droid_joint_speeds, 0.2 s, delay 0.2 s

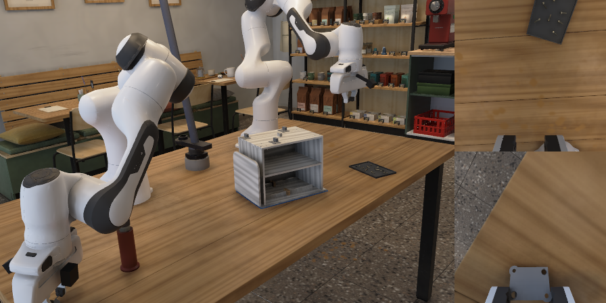R joints 5 57 -52 111 58 45 65, 459 -794 786, -8 -5 -100, -57 82 0, 34. L joints 28 -29 -41 155 -25 51 -177, 430 440 1008, 0 0 -100, -7 -100 0, 24. Camera 1325 -1063 1343, -70 65 -30, 69 72 -6

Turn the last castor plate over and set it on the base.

[-0.68, -0.22, 0.32, -0.05, 0.59, 0.56, -0.82, 0.69, 0.00, 0.00, 0.00, 0.00, 0.00, 0.00, 0.00, 0.70]
